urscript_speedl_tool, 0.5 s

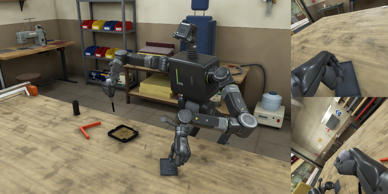R -166 462 1228, 65 1 -76, -76 0 -65, 0, tips 35 64 103, 20 37 69, 6 36 69, -9 31 65, -21 30 63. L 106 706 888, -36 93 -7, -20 0 98, 3, tips 18 -34 106, 18 -60 108, 6 -43 74, -10 -40 66, -21 -39 60. Base. Camera 734, -1 39 92, 100 2 0

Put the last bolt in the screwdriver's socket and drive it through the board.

speedl(in_tool([0.000, 0.000, -0.001, 0.00, 0.00, 0.00]), a=5) # right
rq_move(255) # right
set_thumb([0.000, 0.000, 0.000]) # right
set_index([0.000, 0.000, 0.000]) # right
set_middle([-0.003, 0.000, 0.000]) # right
set_ring([0.000, 0.000, 0.000]) # right
set_little([0.000, 0.000, 0.000]) # right
speedl(in_tool([-0.008, 0.002, 0.004, 0.20, 0.08, -0.56]), a=5) # left
rq_move(249) # left
set_thumb([0.000, 0.000, 0.000]) # left
set_index([0.000, 0.000, 0.000]) # left
set_middle([0.000, 0.000, 0.000]) # left
set_ring([0.000, 0.000, 0.000]) # left
set_little([0.000, 0.000, 0.000]) # left
set_base([0.000, 0.000, 0.000])
